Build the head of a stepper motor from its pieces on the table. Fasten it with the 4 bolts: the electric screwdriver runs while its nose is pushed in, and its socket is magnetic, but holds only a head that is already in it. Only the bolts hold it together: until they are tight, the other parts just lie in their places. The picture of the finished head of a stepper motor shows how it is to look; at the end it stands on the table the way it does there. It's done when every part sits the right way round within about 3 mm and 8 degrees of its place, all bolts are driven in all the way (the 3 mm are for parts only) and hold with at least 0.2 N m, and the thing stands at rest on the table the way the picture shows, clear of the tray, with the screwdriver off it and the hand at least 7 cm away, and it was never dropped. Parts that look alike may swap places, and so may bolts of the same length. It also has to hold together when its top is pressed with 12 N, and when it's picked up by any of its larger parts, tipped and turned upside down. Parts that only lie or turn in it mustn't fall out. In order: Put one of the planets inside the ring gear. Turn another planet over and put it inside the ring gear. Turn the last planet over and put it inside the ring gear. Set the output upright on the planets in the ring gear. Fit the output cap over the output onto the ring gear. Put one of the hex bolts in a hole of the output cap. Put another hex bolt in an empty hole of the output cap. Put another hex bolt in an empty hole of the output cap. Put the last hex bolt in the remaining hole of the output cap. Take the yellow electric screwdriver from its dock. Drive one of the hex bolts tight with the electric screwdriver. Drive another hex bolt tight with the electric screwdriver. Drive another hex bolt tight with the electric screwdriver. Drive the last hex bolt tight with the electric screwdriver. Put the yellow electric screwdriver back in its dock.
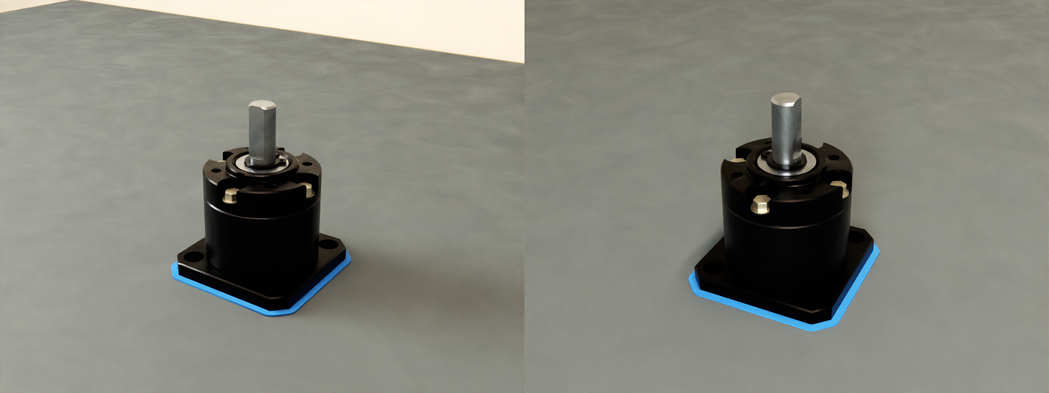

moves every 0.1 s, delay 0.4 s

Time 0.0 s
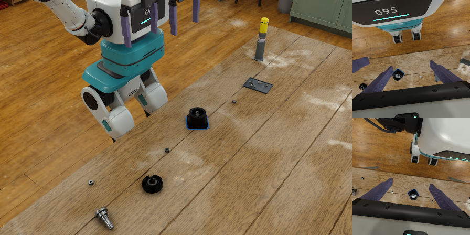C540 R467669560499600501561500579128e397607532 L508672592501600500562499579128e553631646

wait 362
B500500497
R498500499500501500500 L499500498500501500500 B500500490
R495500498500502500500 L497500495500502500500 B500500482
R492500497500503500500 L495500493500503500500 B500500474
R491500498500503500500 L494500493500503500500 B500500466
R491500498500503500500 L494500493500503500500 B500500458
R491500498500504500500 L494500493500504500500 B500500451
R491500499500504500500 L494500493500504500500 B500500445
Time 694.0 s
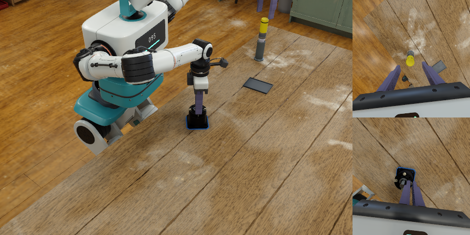C540 R519730529501600499505499400008e472644473 L598688653500600500545500410076e537652683

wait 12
R500500500500500500514
R500500500500500500505
hold
hold
hold
hold
hold
hold
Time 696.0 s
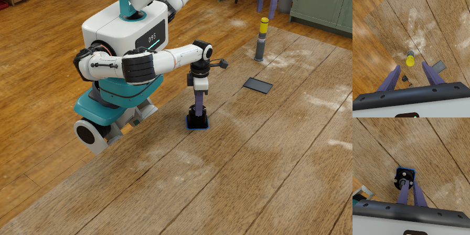C540 R519730529501600499505499400022e472644473 L598688653500600500545500410076e537652683

hold
hold
hold
hold
hold
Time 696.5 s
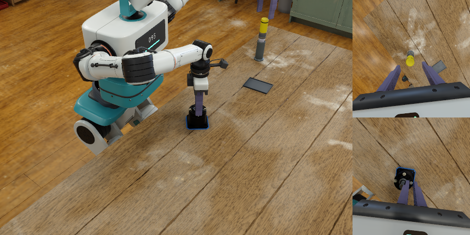C540 R519730529501600499505499400013e472644473 L598688653500600500545500410076e537652683

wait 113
L501503501500500500482
L503510504
L503517505500500500480
L502523502500500499500
L501527500
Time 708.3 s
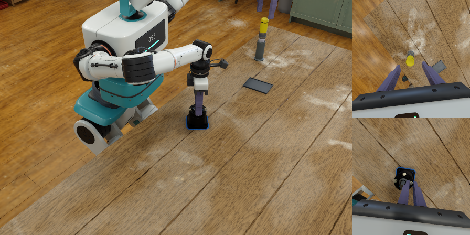C540 R519730529501600499505499400013e472644473 L598688653500600500545500410076e537652683

L500529500
L500528501
L500526501
L500523501
L500517501
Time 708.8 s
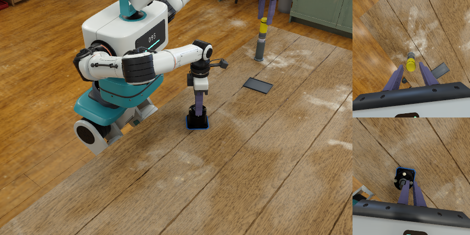C540 R519730529501600499505499400013e472644473 L599699654501600500545499410056e536659687

L499511500
hold
hold
hold
hold
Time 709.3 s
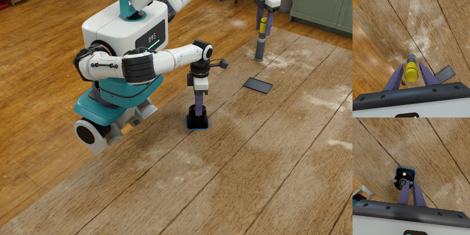C540 R519730529501600499505499400013e472644473 L599711655501600500544499410056e535663689

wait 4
L500500500500500500460
L500500500500500500460
L500500500500500500460
hold
hold
L500500500500500500461
hold
hold
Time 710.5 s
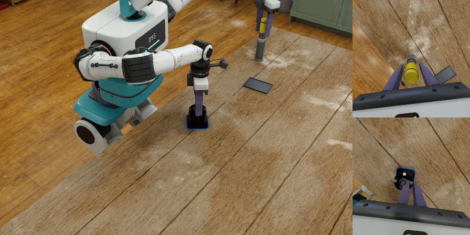C540 R519730529501600499505499400013e472644473 L599712655501600500544499410050e534663689

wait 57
R500499500 L500499501
R500492500 L500492501
R501484500500500500505 L500482500
R500474499 L500469500
R498467497500500500511 L500460499e503482492
R491468490 L499456500
